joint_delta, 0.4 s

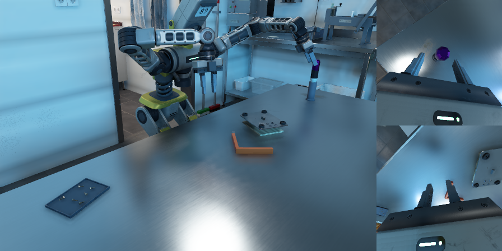R joints 141 54 -122 114 -69 88 -103, 402 -251 170, 16 -7 -98, 42 91 0, 33. L joints 131 48 -125 78 -90 79 -118, 570 403 205, 39 31 -87, 62 -79 0, 70. Torso joints 231. Base. Camera 1098 -1178 521, -60 69 -40, 76 66 0

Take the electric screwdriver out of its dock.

R500500500499501501500500 L450499523478477480497500 B500500500
